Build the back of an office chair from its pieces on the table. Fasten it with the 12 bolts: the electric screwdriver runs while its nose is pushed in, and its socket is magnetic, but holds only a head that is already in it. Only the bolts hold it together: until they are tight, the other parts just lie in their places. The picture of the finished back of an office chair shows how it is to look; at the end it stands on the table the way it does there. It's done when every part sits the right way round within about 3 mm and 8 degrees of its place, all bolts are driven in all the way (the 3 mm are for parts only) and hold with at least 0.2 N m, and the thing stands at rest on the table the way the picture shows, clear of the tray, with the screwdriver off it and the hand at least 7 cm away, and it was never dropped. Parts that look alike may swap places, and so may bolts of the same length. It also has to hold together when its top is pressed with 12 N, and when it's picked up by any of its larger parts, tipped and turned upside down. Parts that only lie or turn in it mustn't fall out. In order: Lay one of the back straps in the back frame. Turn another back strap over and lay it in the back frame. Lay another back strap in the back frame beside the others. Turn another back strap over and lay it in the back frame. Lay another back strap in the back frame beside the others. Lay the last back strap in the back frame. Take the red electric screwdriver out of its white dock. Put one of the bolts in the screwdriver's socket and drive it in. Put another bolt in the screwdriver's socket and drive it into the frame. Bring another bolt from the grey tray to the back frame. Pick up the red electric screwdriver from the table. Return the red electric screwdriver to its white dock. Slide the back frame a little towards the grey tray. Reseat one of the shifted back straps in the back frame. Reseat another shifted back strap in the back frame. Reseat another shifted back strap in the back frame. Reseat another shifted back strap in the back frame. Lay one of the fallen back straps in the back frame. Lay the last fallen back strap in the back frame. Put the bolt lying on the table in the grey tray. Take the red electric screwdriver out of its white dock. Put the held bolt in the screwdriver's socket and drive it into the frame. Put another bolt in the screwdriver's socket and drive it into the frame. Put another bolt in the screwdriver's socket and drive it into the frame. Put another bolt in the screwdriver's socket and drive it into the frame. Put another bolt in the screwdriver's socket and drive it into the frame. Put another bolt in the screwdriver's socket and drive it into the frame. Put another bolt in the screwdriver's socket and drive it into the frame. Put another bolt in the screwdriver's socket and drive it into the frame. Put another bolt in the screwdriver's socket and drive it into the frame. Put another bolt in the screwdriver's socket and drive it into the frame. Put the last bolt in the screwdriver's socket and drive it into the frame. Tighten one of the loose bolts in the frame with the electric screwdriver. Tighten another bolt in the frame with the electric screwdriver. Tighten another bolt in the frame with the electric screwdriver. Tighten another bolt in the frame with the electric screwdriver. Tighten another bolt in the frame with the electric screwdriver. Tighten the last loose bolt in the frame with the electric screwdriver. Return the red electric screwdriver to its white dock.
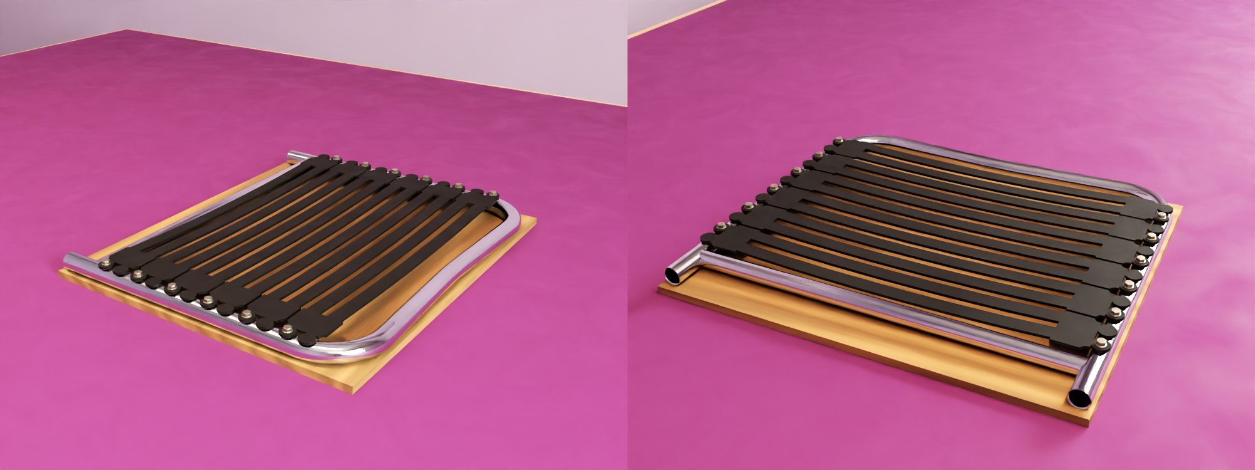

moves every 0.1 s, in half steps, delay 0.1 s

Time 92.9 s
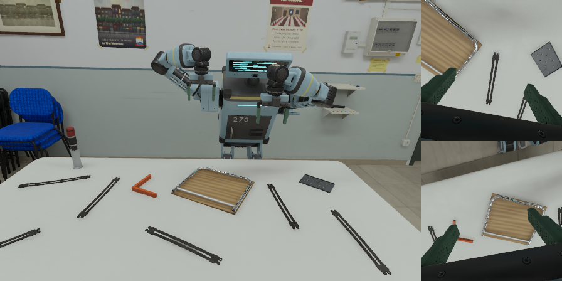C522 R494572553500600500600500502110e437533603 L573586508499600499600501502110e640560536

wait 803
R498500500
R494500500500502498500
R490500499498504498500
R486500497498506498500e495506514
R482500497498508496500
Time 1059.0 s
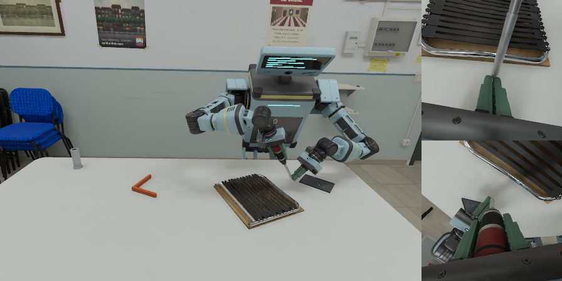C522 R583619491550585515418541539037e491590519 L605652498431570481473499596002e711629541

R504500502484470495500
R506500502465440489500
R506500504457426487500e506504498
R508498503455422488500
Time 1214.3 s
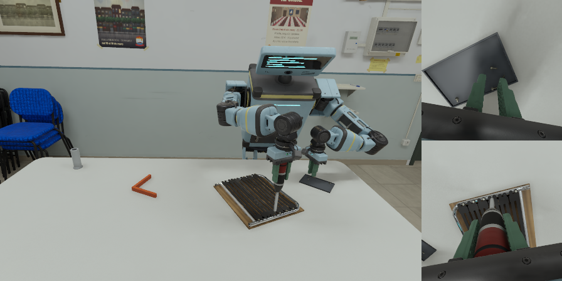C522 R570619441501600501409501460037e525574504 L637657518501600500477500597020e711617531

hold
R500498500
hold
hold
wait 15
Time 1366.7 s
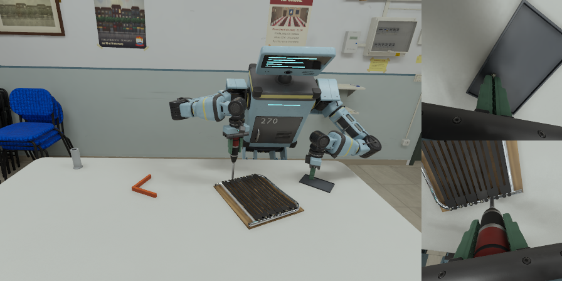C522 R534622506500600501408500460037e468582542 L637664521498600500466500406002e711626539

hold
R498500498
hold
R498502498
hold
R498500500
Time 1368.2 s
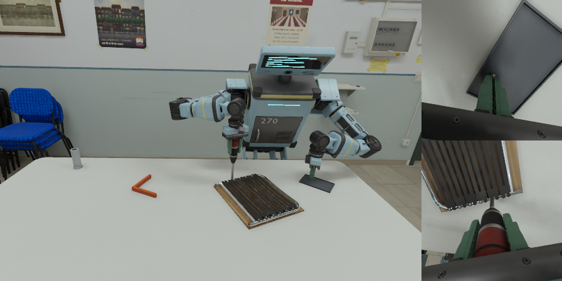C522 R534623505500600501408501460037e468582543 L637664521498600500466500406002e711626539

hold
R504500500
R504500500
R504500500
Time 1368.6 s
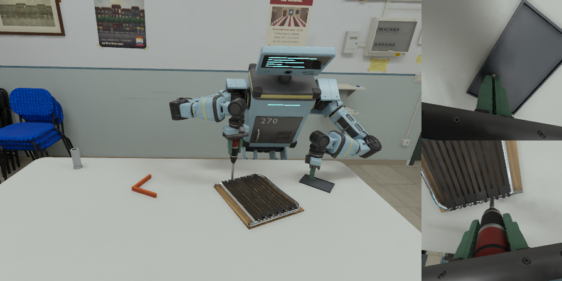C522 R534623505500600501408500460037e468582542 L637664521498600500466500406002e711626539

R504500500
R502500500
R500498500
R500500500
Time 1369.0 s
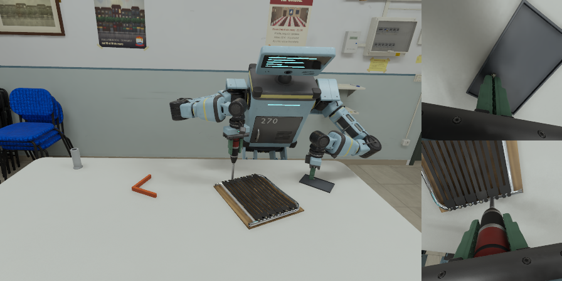C522 R534623505499600501408500460037e469582541 L637664521498600500466500406002e711626539

hold
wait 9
R500506500
R498510500
R500508500
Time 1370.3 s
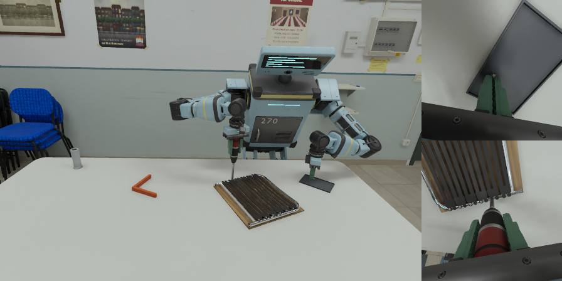C522 R534623505500600501408500460037e468582542 L637664521498600500466500406002e711626539

hold
hold
R500504502
hold
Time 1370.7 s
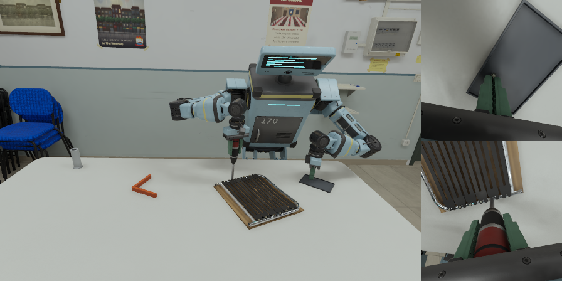C522 R534623506500600501408500460037e468582542 L637664521498600500466500406002e711626539

hold
R500506500
hold
hold
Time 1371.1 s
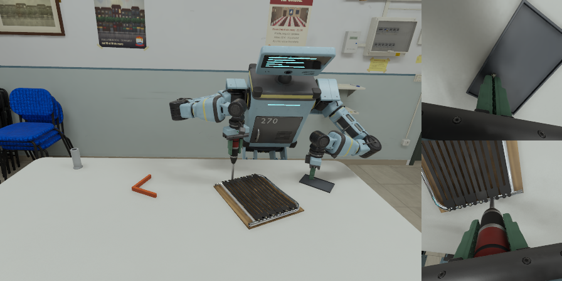C522 R534623506500600501408500460037e468582542 L637664521498600500466500406002e711626539

hold
hold
hold
hold
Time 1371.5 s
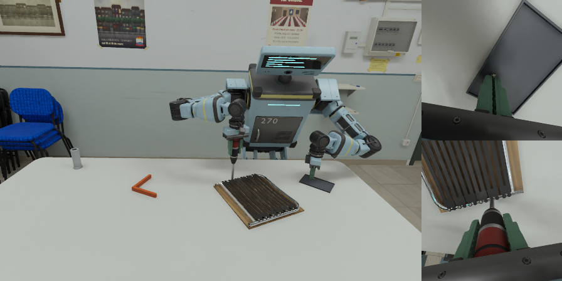C522 R534623506500600501408500460037e468583542 L637664521498600500466500406002e711626539

R498506500
R498508498
hold
hold
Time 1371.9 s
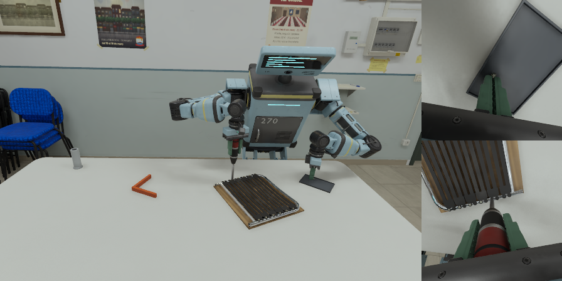C522 R534624506500600501408500460037e468583542 L637664521498600500466500406002e711626539

hold
hold
R500506498
hold
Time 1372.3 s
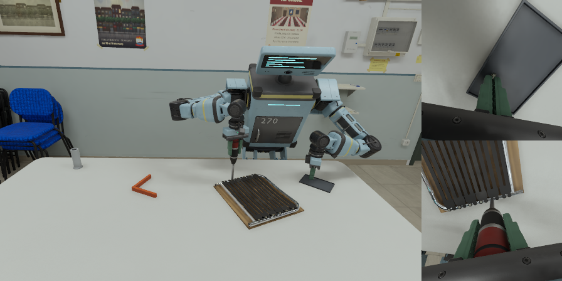C522 R534624505500600501408501460037e468583542 L637664521498600500466500406002e711626539

hold
R500506500
hold
hold
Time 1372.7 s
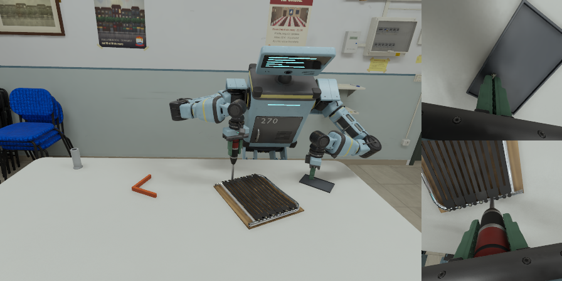C522 R534624505500600501408501460037e468583542 L637664521498600500466500406002e711626539

R500506498
hold
hold
hold
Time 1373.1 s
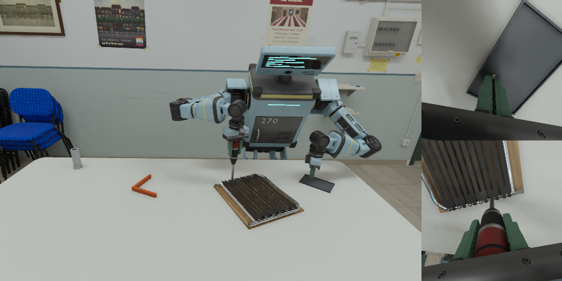C522 R534624505500600501409500459037e468583542 L637664521498600500466500406002e711626539

hold
R498506500
hold
hold
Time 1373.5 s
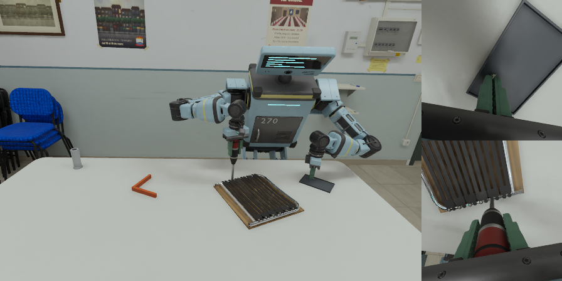C522 R534624505500600501408501460037e468583542 L637664521498600500466500406002e711626539

R500506498
hold
hold
hold
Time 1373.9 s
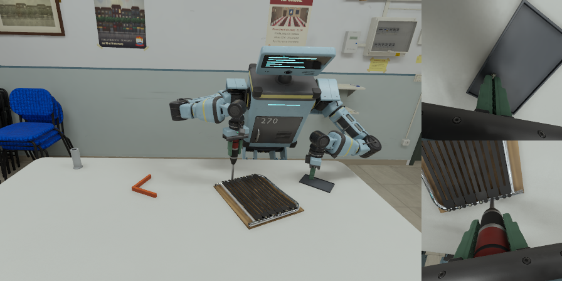C522 R534624505500600501408501460037e468583542 L637664521498600500466500406002e711626539

R500502500
R500498500
R500498500500498500500
R500500500500494500500
R500500500500494500500
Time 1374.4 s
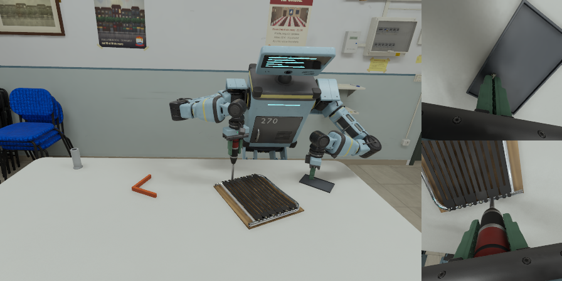C522 R534624505500600501409500459037e468583542 L637664521498600500466500406002e711626539

R500498500500496500500
R500492500500496500500
R500488500
R500488500
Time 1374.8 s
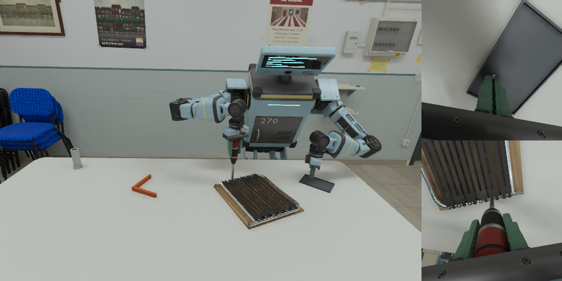C522 R534623505500600501410500455037e468583542 L637664521498600500466500406002e711626539

hold
hold
hold
hold
L500500500500500500490
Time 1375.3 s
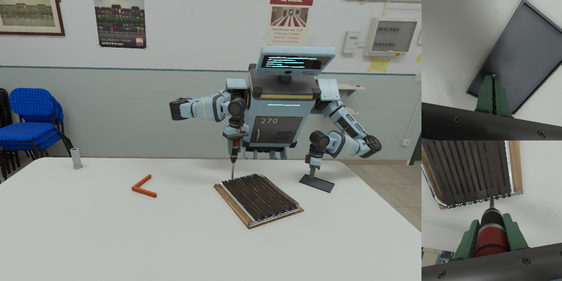C522 R534622505500600501411500455037e468582542 L637664521498600500466500406002e711626539

R502494500 L500496500500502500500
R502490500 L498490498500504502500
R500488500 L494484494498514506500
R502490500 L487480491497530508500
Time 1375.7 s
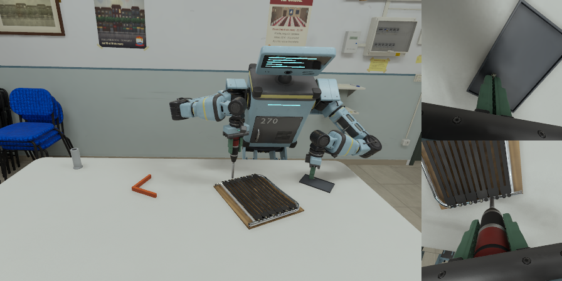C522 R534621505500600501411500455037e468582542 L637663521497600500463499407002e711625538

R510492497500496496500 L477480486493550513500
R520492494502490494500 L467484483489566519500
R537492489503482488500 L464488477484578521500
R555488482503472484500 L462492473478584524500
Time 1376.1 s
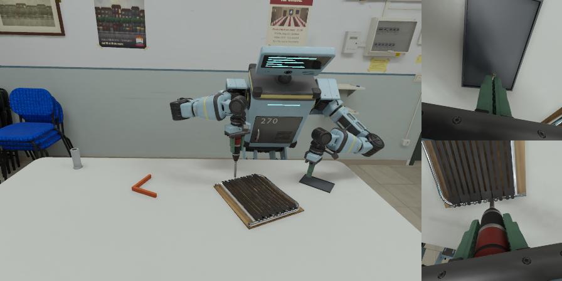C522 R538620504503600502413504451037e469582540 L631659517485599497429488430002e712622536

R568482476502464478500 L460494471472588524500
R580478474500460472500 L458494471468588523500e512482497
R584478473498458470500 L458492471463586519500
R584478473496456470500e539508459 L458490471457584519500
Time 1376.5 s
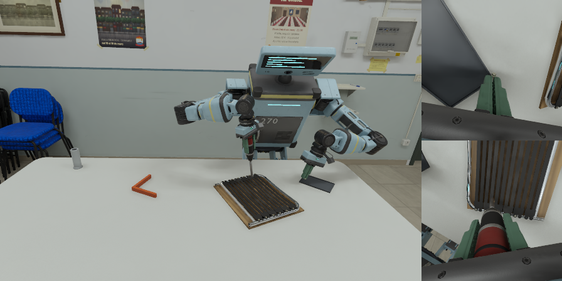C522 R554616499521598506432519429037e476584532 L622657510466594492407465493002e715619535

R584478471494458470500 L458490471453582518500
R582480471494460470500 L460490471449580516500
R576488476492466473500 L460490471445576516500e504488496
R569496480492472475500 L462490473443572515500
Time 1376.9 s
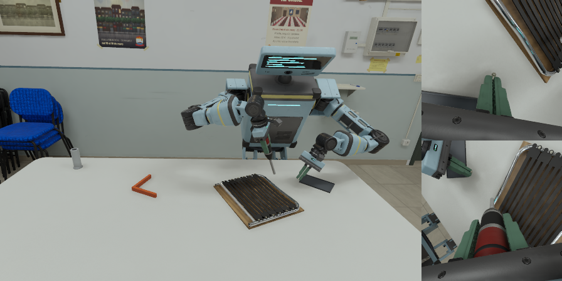C522 R572612493539591512463527411037e485587523 L613655504448584486428465561002e715617534

R553504488493480483500 L464488477445564512500
R538512495495488488500 L470490480453552510500
R522514498498494494500 L479494486464536507500
R510512501 L485496491474522504500
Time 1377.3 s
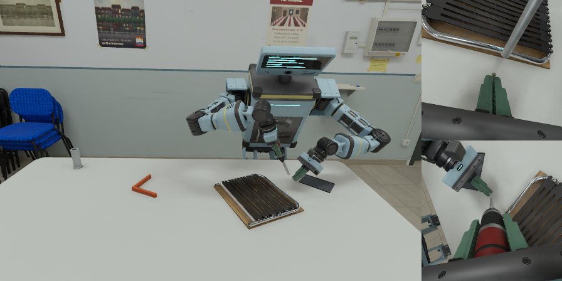C522 R583614491548586514479527406037e492591519 L606653498434573482465492593002e716615533

R504506502 L492498497486510503500
L498500500
hold
hold
hold
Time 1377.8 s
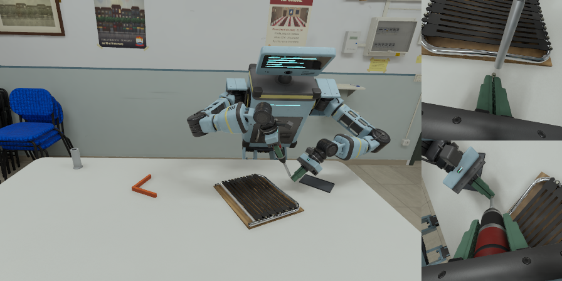C522 R584615491548587514480527406037e493593518 L605653497431570481472499596002e715615533

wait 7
L500500500500502500500
R500500500
R504506500
R508512501
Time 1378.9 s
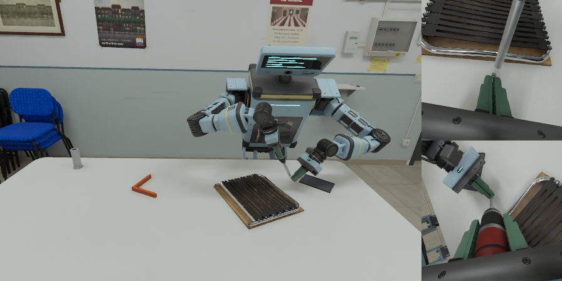C522 R584616491548587514479527406037e493593518 L605653497431570481473499596002e715615533

R508510501 L500498500
R506508502
hold
R502502502504508500500
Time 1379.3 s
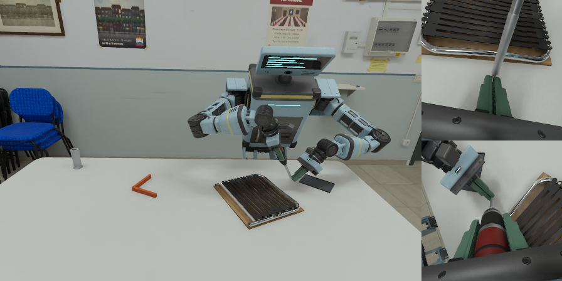C522 R586618491548586514479527406037e494594518 L605653497432571481473499596002e715615533

R502500502520536504500
R504500500537564509500
R504500498543576511500e498486498
R502500498543580513500
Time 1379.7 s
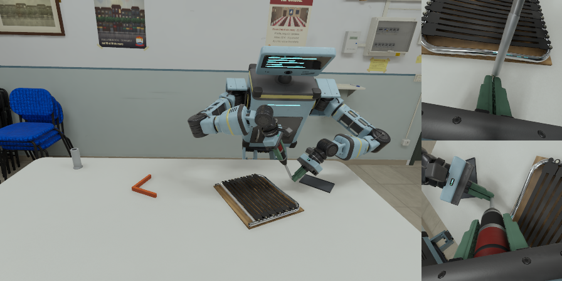C522 R586618491548586514449541424037e494594518 L605653497432571481473499596002e715615533

R500500500545580512500
R500500500545580510500
R500502498543578511500
R502502498543578513500 L500496500
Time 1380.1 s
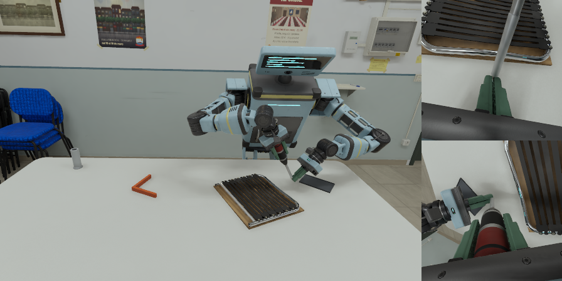C522 R585618491549586514415550484037e493591518 L605653497432571481473499596002e715615533

R500502498545580512500
R500502498535564509500
R500502498502504500500
R502500498471448490500
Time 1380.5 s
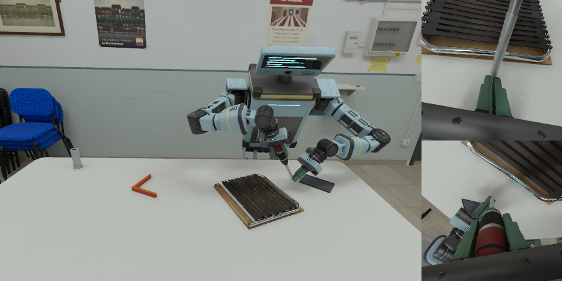C522 R585619491548587514417540538037e493590518 L605653497432571481473499596002e716615533

R502502498457426487500
R500502498455422488500
R500502500453420488500e502504500
R500502502453420488500
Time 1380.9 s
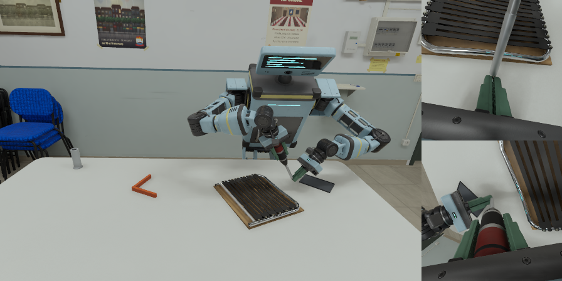C522 R585619490549586514417551476037e493592518 L605653497432571481473499596002e715615533

R500502504455420490500
R502502504457422489500
R504500506457422489500
R504498506465436491500
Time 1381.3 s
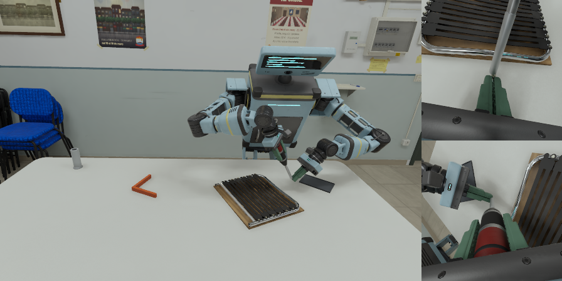C522 R586618490549586514455538419037e494593518 L605653497432571481473499596002e715615533

R504500504498494498500
R504500502529550508500
R504500500543574511500
R502500498545580510500e498488498
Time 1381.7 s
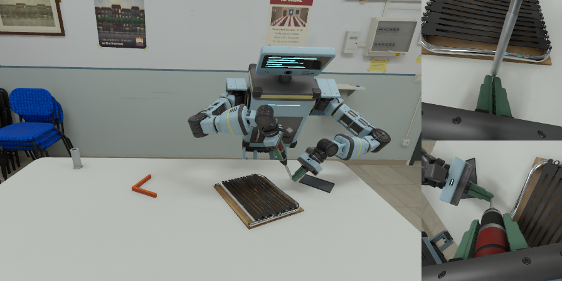C522 R586618491548587514449540424037e494593518 L605653497432571481473499596002e716615533

R500502496545582512500
R500502496545582512500
R498502496543582513500
R496502496543582511500
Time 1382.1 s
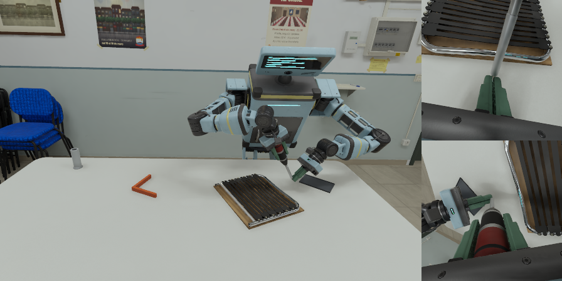C522 R585619490548586515415550483037e494591517 L605653497432571481473499596002e716615533

R496502498543580511500 L498498500500500500500
R498502500537570511500 L500500502
hold
R500500500498500500500
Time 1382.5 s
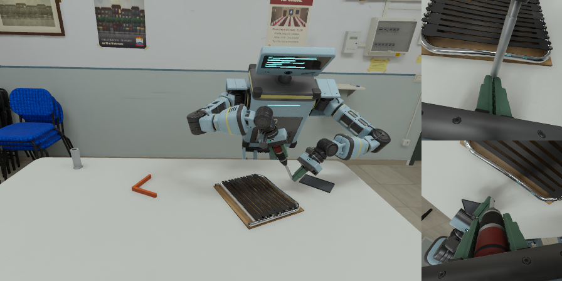C522 R584619491549586515418539542037e492590518 L605653497432571481472499596002e715615533

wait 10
R500500500
hold
hold
hold
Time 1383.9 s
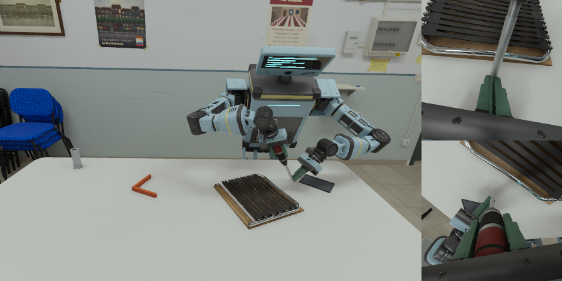C522 R584619491549586515417540539037e492590518 L605653497432571481472499596002e715615533

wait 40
L498500500500500500514
L498500500500500500508
hold
hold
